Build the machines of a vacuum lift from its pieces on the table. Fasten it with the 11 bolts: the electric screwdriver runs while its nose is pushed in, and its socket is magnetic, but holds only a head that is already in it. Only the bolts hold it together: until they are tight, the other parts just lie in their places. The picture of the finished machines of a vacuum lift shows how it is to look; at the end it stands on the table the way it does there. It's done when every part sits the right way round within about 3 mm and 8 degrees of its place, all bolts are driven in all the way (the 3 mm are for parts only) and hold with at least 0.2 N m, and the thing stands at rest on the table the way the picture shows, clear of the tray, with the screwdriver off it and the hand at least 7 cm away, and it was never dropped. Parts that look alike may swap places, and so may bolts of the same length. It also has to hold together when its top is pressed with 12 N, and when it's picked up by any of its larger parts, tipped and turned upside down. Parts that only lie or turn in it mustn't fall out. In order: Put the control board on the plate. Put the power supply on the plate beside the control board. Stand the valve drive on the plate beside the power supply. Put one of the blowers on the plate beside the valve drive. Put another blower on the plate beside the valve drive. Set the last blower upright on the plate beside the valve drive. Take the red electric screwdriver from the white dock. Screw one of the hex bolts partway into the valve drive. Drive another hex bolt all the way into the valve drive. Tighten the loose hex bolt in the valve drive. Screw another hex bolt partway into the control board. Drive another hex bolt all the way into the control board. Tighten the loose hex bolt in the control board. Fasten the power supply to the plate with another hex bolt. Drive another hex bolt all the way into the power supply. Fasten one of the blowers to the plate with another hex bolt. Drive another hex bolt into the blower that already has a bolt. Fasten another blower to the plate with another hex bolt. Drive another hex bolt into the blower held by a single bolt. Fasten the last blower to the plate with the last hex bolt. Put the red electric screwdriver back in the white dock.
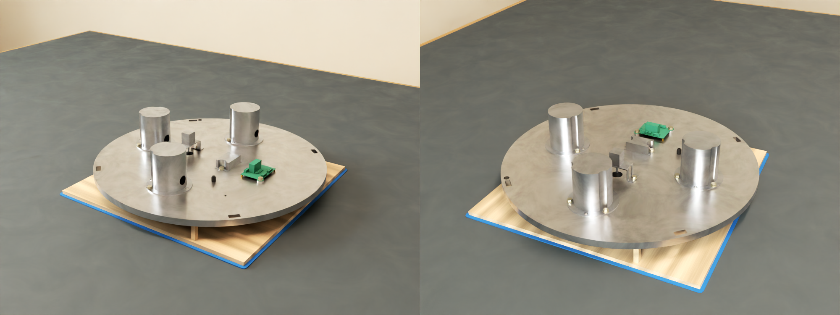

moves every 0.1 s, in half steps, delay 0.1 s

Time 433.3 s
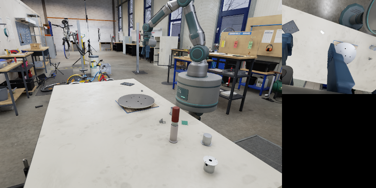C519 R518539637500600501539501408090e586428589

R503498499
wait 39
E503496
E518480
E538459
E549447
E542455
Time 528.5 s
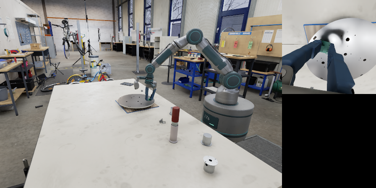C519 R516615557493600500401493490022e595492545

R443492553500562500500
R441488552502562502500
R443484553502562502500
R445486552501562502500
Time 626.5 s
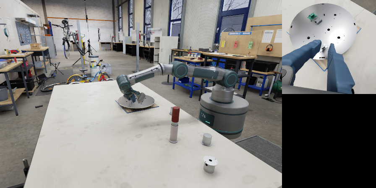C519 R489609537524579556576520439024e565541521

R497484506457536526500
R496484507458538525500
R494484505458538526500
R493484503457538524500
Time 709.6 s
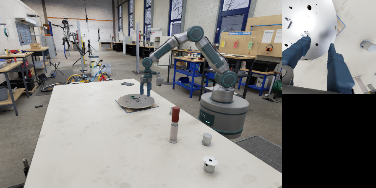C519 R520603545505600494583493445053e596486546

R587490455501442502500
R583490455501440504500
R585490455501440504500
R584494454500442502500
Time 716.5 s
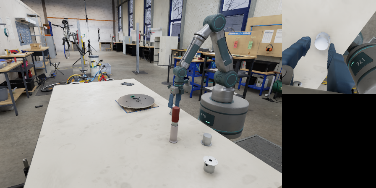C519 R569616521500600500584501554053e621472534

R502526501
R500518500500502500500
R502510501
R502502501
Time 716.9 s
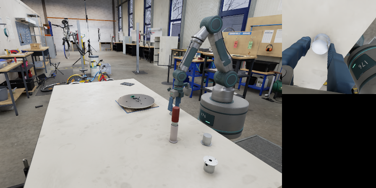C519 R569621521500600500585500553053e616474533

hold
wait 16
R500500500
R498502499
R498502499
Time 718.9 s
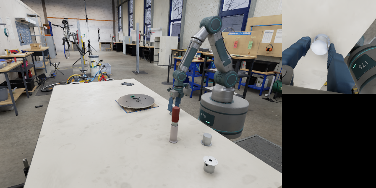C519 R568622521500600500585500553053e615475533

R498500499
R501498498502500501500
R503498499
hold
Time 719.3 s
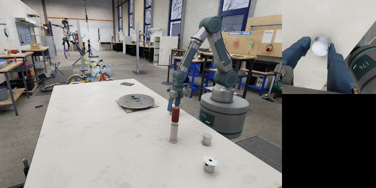C519 R568622521499600500585500553053e614475532

R502498501500500500480
hold
hold
hold
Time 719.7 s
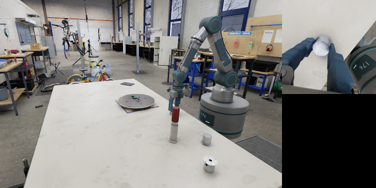C519 R568622521499600500585500553042e615475532

hold
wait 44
R503492499
R504476500
R503450499
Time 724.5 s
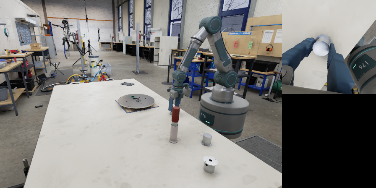C519 R568622521500600501585500553042e615475532

R501418498
R488402500499504502500
R469404509499512502500
R444426519500520500500
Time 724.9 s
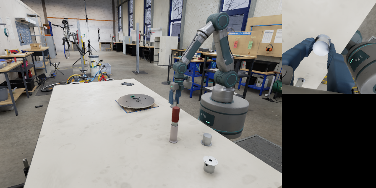C519 R567605521499600500586500551042e626470535

R419458529500530500500
R402484537500536500500
R397496540499538502500
R398498540501538503500
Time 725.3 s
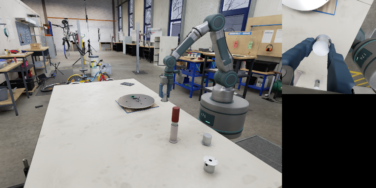C519 R549598528501600500595499530043e622471537

R401496541501538502500
R400494541501536504500
R398494539499536504500
R397494535500538504500
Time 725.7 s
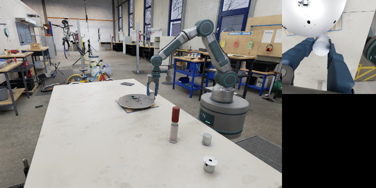C519 R527599537501600501600499503042e607479540

R400494532500538502500
R402492534502538502500
R402494535503536504500
R399494535501536504500
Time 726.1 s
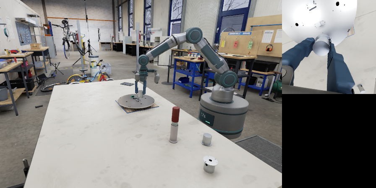C519 R505598544502600501597499475042e592491543

R398494535501538504500
R408504532501534504500
R425526528502528504500
R451542522499520503500
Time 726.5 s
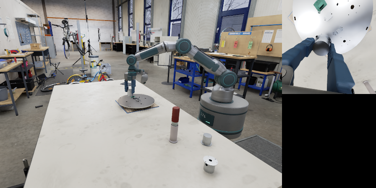C519 R484600552501600501587499450042e577508547

R476544510
R494534502
R501526497
R503516498
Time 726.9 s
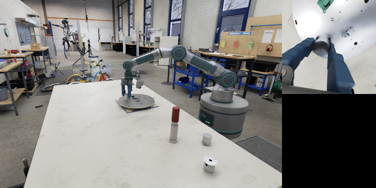C519 R479610554501600500583499445042e571519549

R502506499501500502500
hold
hold
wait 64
R501496497
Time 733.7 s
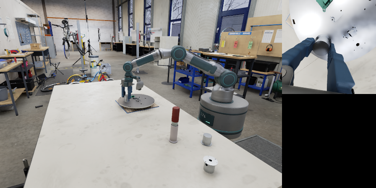C519 R479612554500600500584500445042e570520549

hold
R501498497
R502496499501502502500
R502498499
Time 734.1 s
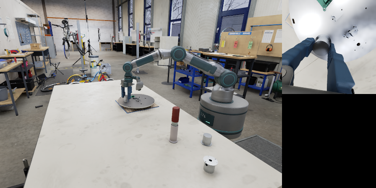C519 R479613554500600500583500445042e570521548

hold
R503496501
R503496501
hold
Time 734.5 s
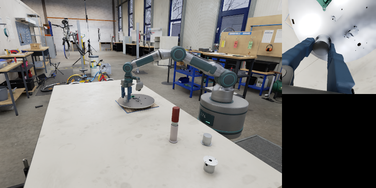C519 R478614554500600501583500444042e570521548

R502496499
hold
hold
hold
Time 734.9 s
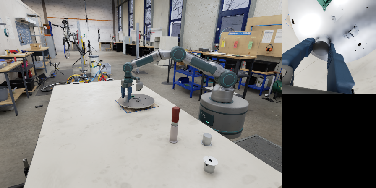C519 R478614554500600501583500444042e569522548

hold
hold
R502498499500500500514
R502498499500500500506
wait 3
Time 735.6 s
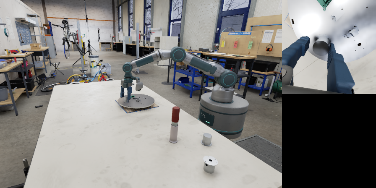C519 R478614554501600501583500444047e569522548

hold
R504496499
R504490499
R505476497
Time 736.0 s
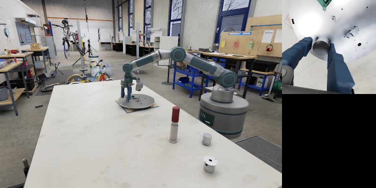C519 R478613554500600501583500444049e569522548

R505454497
R506440498
R504446499
R503460501
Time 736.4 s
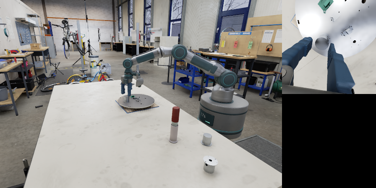C519 R479604554500600501583500444049e571518548

R503480501
hold
hold
hold
hold
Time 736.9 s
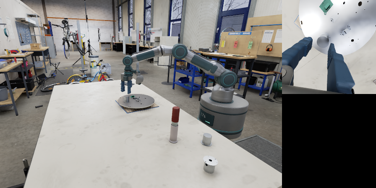C519 R479601554500600501583500444049e572517548

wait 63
R506498494500498500504
R516498484
R531496467500496500500
R550492445501494502500
R566492429501492502500
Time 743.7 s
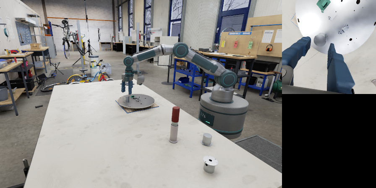C519 R482601551501600500584500446053e574513547

R571492422500492500500
R573492423499492498500
R572494425499492498500
R573496426500492500500
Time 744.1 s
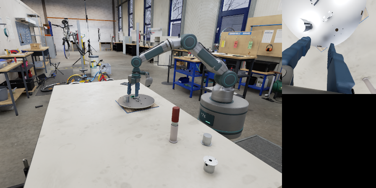C519 R496600535500600501587501451053e584499539

R574496423500492500500
R573496421499490498500
R572496421499490498500
R572498423499492498500
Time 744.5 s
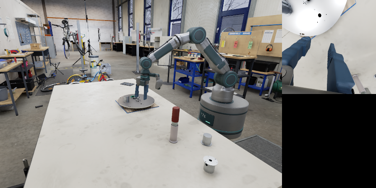C519 R511600518499600501590501457053e594490532

R574498426498492501500
R574498430497492499500
R572496430499492498500
R572496428499492498500
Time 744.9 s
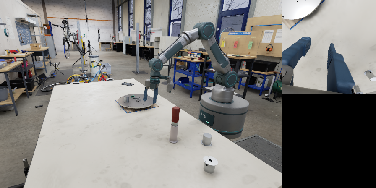C519 R528600500499600501593501463053e605482524

R576496425500490500500
R576496425498490501500
R575496425497492499500
R574500425499492498500
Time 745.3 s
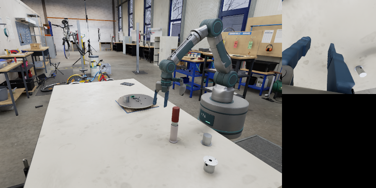C519 R542600486499600501595502469053e612479519

R573502425499492498500
R571502424499492498500
R573500426498492499500
R575498426498490499500
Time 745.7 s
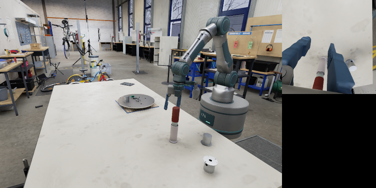C519 R557600470499600501597501474053e619477513

R575496428498490499500
R572498428498492500500
R571500428498492500500
R571498425500492498500
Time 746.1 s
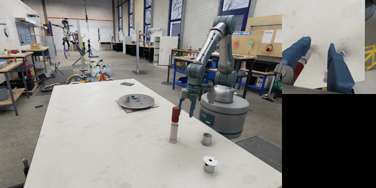C519 R573601453499600501598501481053e626477507

R569494422500492498500
R569494424498492498500
R568496429498490498500
R557502442498492498500
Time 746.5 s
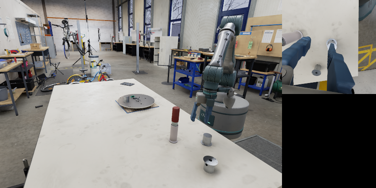C519 R588600437499600501599501487053e631478499

R536512464
R515516484
R504510498
hold
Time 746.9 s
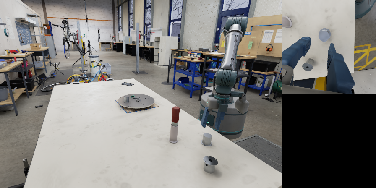C519 R597603427499600500600501490053e634480494

hold
R502496502500498500500
hold
hold
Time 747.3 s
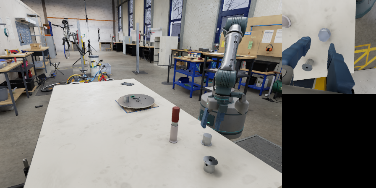C519 R597603427500600500600500491053e634480494

hold
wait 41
R500500504
R501510508
R501522512
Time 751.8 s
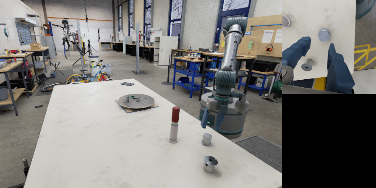C519 R597604428500600500600501491053e634480493

R502534518498502500500
R504542522
R504542520
R501536512
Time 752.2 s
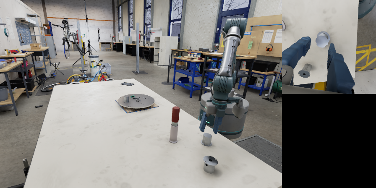C519 R597612431500600500600500490053e632482492

R499530506
R500528502
R500524502
R500518502
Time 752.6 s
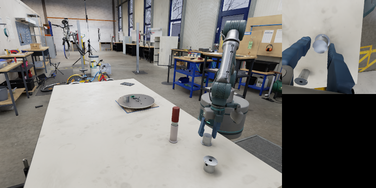C519 R597619432500600500600500490053e630485489

R500508502
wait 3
R502498502
hold
hold
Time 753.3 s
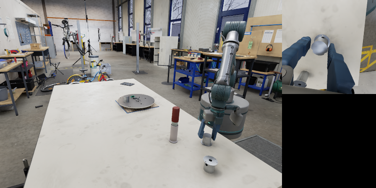C519 R597621432500600500600500490053e629486488

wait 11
R500498502
R498500502
R496502502
R496502500
hold
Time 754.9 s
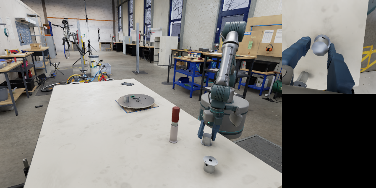C519 R596622432500600500600500490053e629486487

hold
R500496502500500500480
hold
hold
R502498502
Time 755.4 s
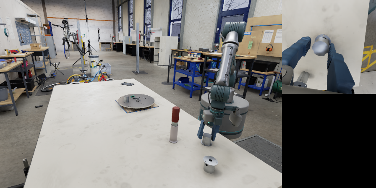C519 R596622431500600500600500490043e628487487

hold
hold
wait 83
R502490504
R501476506
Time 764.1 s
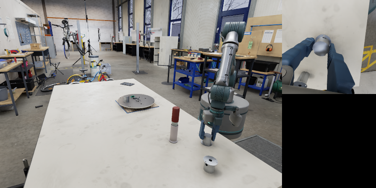C519 R596622431500600500600500490043e628487487

R488466519500496502500
R466464543500494502500
R449476567500492500500
R440486579500490500500
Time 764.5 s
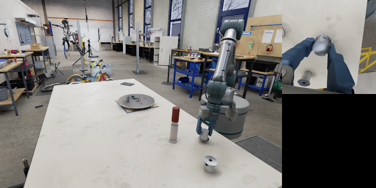C519 R590617440500600500600500494043e627483494

R439492584500488502500
R441488582500488502500
R443486581500488502500
R441484579502490502500
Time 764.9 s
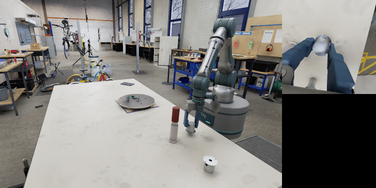C519 R578616455500600499600500502043e623481501

R441482580502490502500
R442482581502488502500
R442482584500488502500
R442484587500488502500
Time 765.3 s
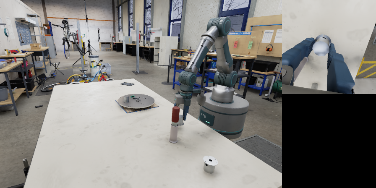C519 R566613472500600500599500510043e618479510

R440486586502488502500
R440490583502488502500
R438490581502490502500
R436488584502490502500
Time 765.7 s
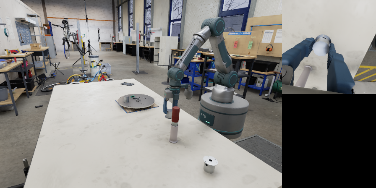C519 R553612490501600499598499519043e613479519

R432486584502488502500
R433486581502488502500
R433486580501488502500
R436484582501488502500
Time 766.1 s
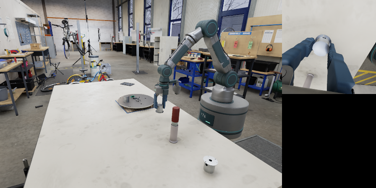C519 R539610508501600500596499527043e607481526

R438484584501488502500
R438486583501490503500
R438488582499490502500
R438488584499488502500
